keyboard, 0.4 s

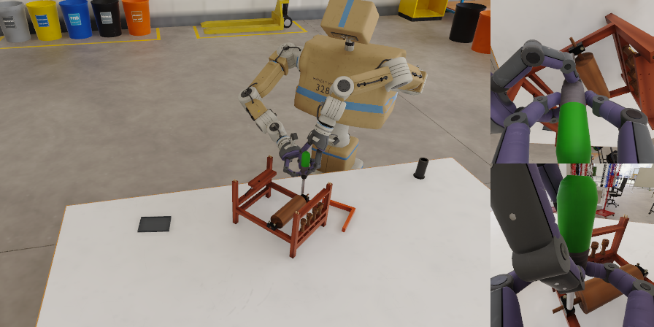R 220 817 1127, 39 24 -89, -91 0 -41, 23, tips 0 -20 129, 0 20 129. L 214 794 1137, -34 93 -14, 40 1 -91, 24, tips 0 21 145, 0 -19 146. Base. Camera 1006, 0 56 83, 100 -1 0

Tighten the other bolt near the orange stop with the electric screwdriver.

R> x15 L> z6 thumb 0 7 1 index 0 -9 1
